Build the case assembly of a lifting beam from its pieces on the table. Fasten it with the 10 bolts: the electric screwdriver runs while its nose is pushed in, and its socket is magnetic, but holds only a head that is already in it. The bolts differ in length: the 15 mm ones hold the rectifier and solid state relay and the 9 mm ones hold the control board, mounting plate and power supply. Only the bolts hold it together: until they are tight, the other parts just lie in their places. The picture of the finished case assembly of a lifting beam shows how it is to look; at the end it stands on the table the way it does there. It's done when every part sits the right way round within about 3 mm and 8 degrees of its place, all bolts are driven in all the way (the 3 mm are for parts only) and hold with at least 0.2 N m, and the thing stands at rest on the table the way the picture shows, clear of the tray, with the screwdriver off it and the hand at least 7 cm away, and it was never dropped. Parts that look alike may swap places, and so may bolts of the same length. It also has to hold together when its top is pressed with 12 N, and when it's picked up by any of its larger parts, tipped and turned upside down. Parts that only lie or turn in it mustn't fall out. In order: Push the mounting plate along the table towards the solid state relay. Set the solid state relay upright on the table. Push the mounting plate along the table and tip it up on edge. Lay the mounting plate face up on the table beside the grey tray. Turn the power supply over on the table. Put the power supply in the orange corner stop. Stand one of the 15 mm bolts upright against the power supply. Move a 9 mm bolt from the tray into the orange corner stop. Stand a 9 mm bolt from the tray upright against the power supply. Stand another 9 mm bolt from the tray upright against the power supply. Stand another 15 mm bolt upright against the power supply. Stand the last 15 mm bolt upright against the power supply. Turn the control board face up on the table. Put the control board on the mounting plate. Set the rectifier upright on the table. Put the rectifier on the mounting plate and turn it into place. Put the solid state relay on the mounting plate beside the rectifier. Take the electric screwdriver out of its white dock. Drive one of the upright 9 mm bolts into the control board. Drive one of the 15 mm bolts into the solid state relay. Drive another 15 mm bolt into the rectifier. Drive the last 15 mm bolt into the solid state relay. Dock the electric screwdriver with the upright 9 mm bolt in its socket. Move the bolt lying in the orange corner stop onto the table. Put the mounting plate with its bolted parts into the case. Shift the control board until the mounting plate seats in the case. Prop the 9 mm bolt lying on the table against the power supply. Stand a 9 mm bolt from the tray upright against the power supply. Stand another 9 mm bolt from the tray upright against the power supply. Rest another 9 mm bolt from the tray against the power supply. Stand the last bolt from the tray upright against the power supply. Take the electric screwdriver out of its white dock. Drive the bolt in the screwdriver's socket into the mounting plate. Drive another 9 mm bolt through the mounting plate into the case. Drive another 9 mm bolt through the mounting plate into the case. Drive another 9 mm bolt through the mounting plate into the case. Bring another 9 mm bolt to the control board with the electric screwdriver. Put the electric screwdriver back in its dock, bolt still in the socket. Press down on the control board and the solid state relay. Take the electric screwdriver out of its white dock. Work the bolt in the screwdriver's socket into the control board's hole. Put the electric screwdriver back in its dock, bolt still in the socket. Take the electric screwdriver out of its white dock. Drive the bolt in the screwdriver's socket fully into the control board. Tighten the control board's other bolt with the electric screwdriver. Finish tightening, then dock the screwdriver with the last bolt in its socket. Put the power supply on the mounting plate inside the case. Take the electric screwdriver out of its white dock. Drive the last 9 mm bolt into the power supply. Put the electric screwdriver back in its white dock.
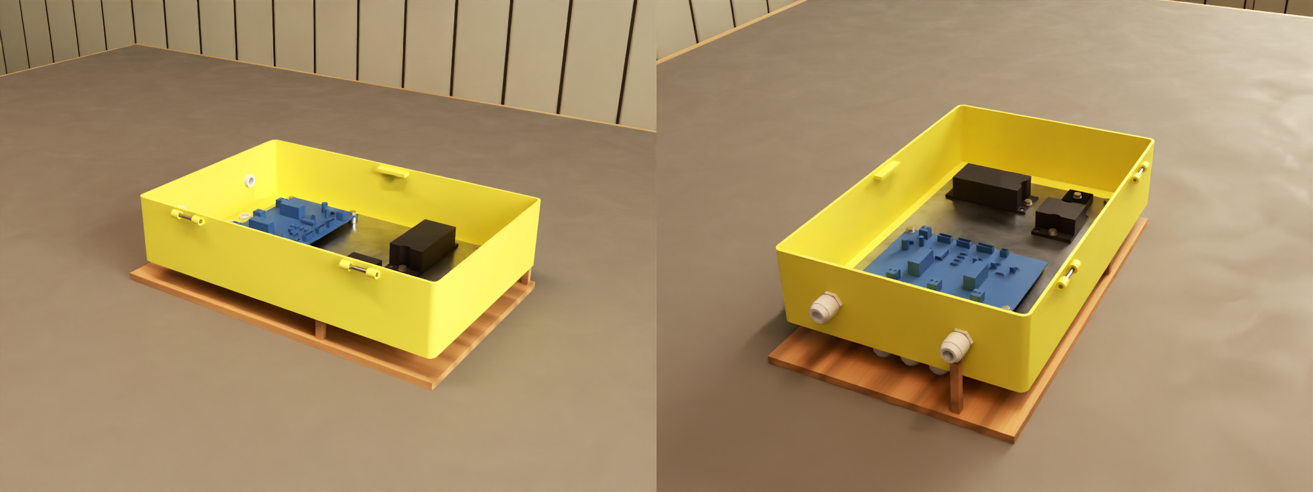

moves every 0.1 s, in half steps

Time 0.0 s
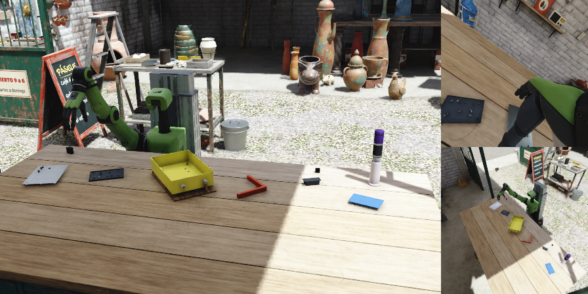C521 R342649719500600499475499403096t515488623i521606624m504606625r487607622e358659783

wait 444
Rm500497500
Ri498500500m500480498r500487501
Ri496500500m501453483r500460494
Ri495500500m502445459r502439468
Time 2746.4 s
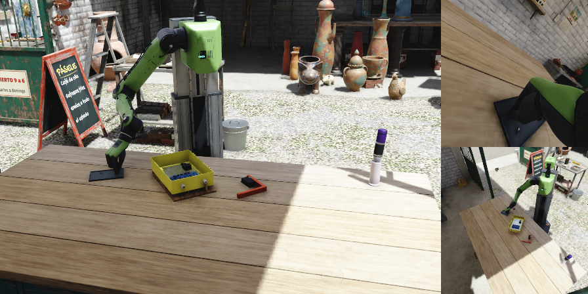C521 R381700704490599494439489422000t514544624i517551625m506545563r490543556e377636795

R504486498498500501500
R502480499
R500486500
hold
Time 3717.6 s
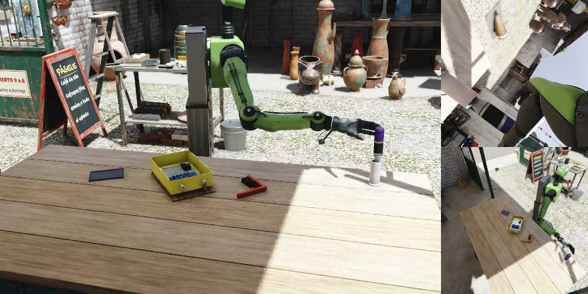C521 R646656676557506418582507557086t515488623i519606624m504572618r487580621e528646718

Rm502461455r502447450
Rm502483469r503474454
Ri499501500m501496488r501496473
Rm500498493r500500491
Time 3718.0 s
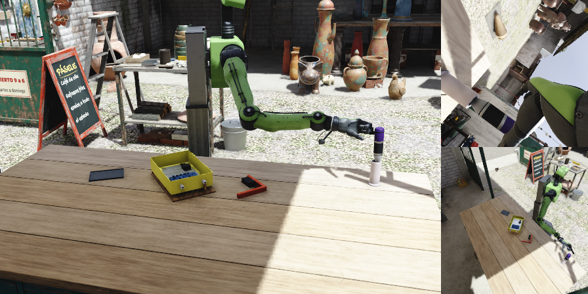C521 R646656676557506418582507557073t515488623i516606623m506544579r490540569e528646718

Rr500500496
hold
hold
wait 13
R500494500
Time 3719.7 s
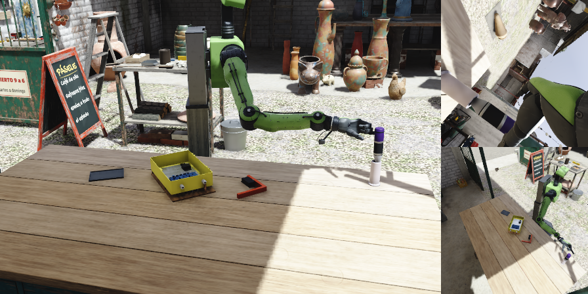C521 R646656676557506418582507557072t515488623i515606624m506543574r490540566e528646718

R500480500e500482500
R501464502e500464500
R501450502e501448502
R499444503e501442502
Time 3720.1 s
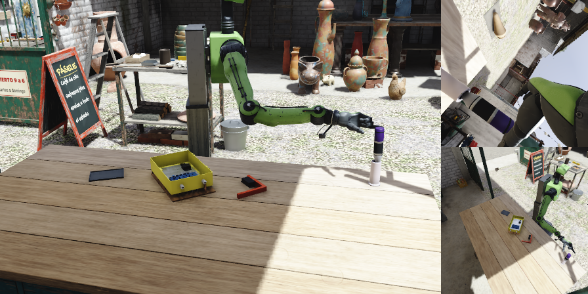C521 R646648676556506418582507557072t515488623i515606624m506543574r490540566e528640717

R500436500e501434502
R499436498e502428504
R500436500e503426505
R501444502e502430510
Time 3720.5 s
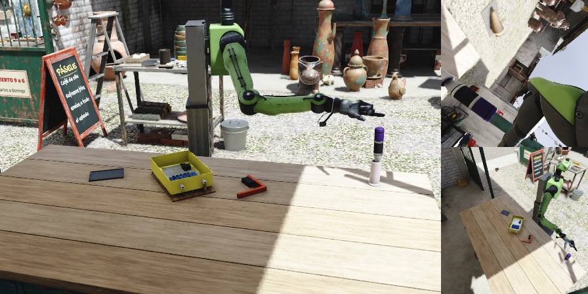C521 R646635676556505417582507556072t515488623i515606624m506543574r490540566e528629716

R501454502e503438512
R502468499e503450512
Re503468512
hold
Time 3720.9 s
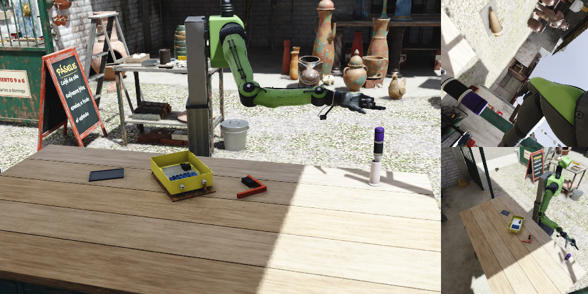C521 R646629676556506418582507557072t515488623i515606624m506543574r490540566e528620717

R500500500
hold
hold
hold
hold
